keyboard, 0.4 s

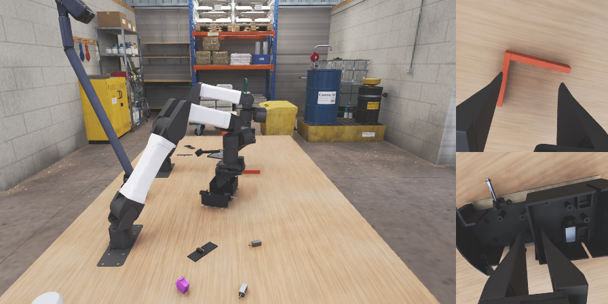R -35 440 1011, 0 100 -1, 24 1 97, 24. L 24 393 1306, -8 100 0, -3 -1 100, 75. Camera 498, 0 30 96, 100 1 0

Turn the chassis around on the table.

R> d1 f7
